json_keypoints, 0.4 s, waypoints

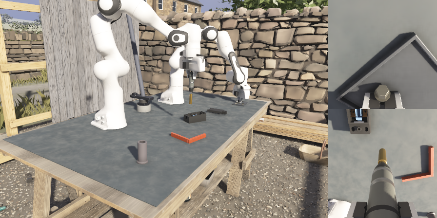R 429 -113 299, 1 0 -100, 89 -46 1, 31. L 501 671 16, 0 1 -100, 74 -67 -1, 5. Camera 1057 -1378 490, -52 81 -27, 84 54 2
{"right": {"points": [427.9, -112.7, 419.4, 406.6, -101.0, 299.2, 451.4, -124.4, 299.6]}, "left": {"points": [501.1, 670.3, 135.7, 509.9, 662.7, 15.6, 491.6, 679.2, 15.8]}}

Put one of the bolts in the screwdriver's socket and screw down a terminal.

{"right": {"points": [426.1, -113.9, 421.4, 418.4, -109.2, 301.3, 436.2, -118.5, 301.5]}, "left": {"points": [500.9, 659.5, 151.6, 508.0, 653.4, 31.5, 493.1, 666.9, 31.7]}}
